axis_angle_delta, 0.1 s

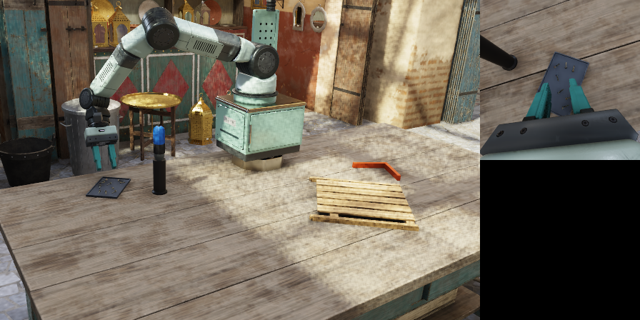R -45 -562 70, 59 -8 -81, -13 -99 0, 36. Camera 1391 -1048 645, -77 54 -35, 56 83 4

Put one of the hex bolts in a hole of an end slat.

position: 0.1 0.5 -0.5; rotation: -0.09 -0.37 -0.93 13.5
